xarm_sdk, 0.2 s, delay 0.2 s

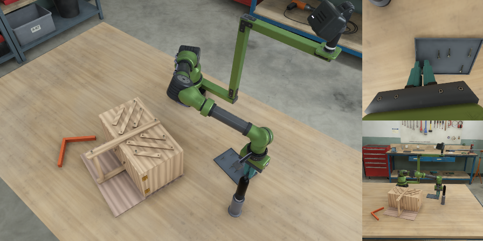R 207 455 779, 0 -1 -100, -6 -100 1, 11. Camera 813 622 1745, -50 -41 -76, -63 77 0
arm.set_servo_cartesian([206.8, 454.9, 779.4, 179.7, 0.0, -3.6])
arm.set_gripper_position(100)

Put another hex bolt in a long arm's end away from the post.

arm.set_servo_cartesian([206.1, 450.9, 784.1, 179.6, 0.0, -3.6])
